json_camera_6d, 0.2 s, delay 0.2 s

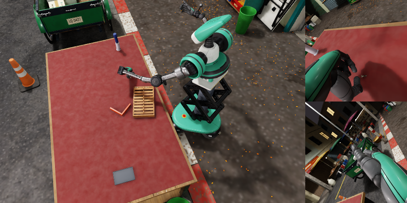R 271 -905 2108, -99 10 -9, -14 -83 53, 0, tips 64 96 80, 23 80 105, 5 84 111, -13 78 105, -32 68 91. L -215 -242 2054, 3 54 84, -31 81 -50, 3, tips 18 -34 106, 19 -60 108, 7 -43 74, -10 -40 66, -21 -39 59. Base. Camera 1579, -2 -56 -83
{"right": {"position": [0.271, -0.905, 2.108], "rotation": [0.024, -0.541, -0.841, -0.137, -0.835, 0.533], "gripper": 0.000, "thumb": [0.064, 0.096, 0.080], "index": [0.023, 0.080, 0.105], "middle": [0.005, 0.084, 0.111], "ring": [-0.013, 0.078, 0.105], "little": [-0.032, 0.068, 0.091]}, "left": {"position": [-0.215, -0.242, 2.054], "rotation": [0.949, 0.248, -0.194, -0.313, 0.807, -0.500], "gripper": 0.003, "thumb": [0.018, -0.034, 0.106], "index": [0.019, -0.060, 0.108], "middle": [0.007, -0.043, 0.074], "ring": [-0.010, -0.040, 0.066], "little": [-0.021, -0.039, 0.059]}, "base": [0.000, 0.000, 0.000]}

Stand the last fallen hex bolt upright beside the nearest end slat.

{"right": {"position": [0.271, -0.905, 2.108], "rotation": [0.026, -0.539, -0.842, -0.137, -0.836, 0.531], "gripper": 0.000, "thumb": [0.065, 0.096, 0.080], "index": [0.023, 0.079, 0.105], "middle": [0.005, 0.084, 0.111], "ring": [-0.013, 0.078, 0.105], "little": [-0.032, 0.068, 0.091]}, "left": {"position": [-0.207, -0.227, 2.071], "rotation": [0.944, 0.262, -0.203, -0.330, 0.803, -0.497], "gripper": 0.003, "thumb": [0.018, -0.034, 0.106], "index": [0.019, -0.060, 0.108], "middle": [0.007, -0.043, 0.074], "ring": [-0.010, -0.040, 0.065], "little": [-0.021, -0.039, 0.060]}, "base": [0.000, 0.000, 0.000]}
